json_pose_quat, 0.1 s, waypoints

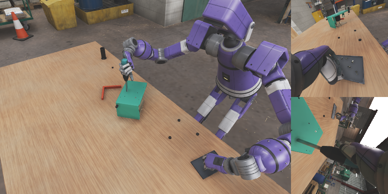R 599 -308 266, 93 10 -35, -11 99 -1, 0, tips 64 96 78, 21 37 86, 4 31 78, -12 23 58. L 469 284 25, -26 -10 -96, -38 92 1, 3, tips 18 -34 106, 19 -61 108, 6 -43 74, -10 -40 66. Base. Camera 998 475 845, -45 -61 -65, -80 60 0
{"right": {"position": [0.599, -0.308, 0.266], "rotation": [0.569, -0.049, 0.820, 0.029], "gripper": 0.000, "thumb": [0.064, 0.096, 0.078], "index": [0.021, 0.037, 0.086], "middle": [0.004, 0.031, 0.078], "ring": [-0.012, 0.023, 0.058]}, "left": {"position": [0.469, 0.284, 0.025], "rotation": [0.139, 0.193, -0.971, 0.024], "gripper": 0.003, "thumb": [0.018, -0.034, 0.106], "index": [0.019, -0.061, 0.108], "middle": [0.006, -0.043, 0.074], "ring": [-0.010, -0.040, 0.066]}, "base": [0.000, 0.000, 0.000]}

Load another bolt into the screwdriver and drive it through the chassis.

{"right": {"rotation": [0.571, -0.048, 0.819, 0.028], "thumb": [0.064, 0.095, 0.080], "index": [0.021, 0.038, 0.078], "middle": [0.005, 0.033, 0.069], "ring": [-0.011, 0.028, 0.052]}, "left": {"position": [0.470, 0.283, 0.025], "rotation": [0.139, 0.195, -0.971, 0.024], "thumb": [0.018, -0.035, 0.106], "index": [0.018, -0.060, 0.108], "middle": [0.006, -0.044, 0.074]}}
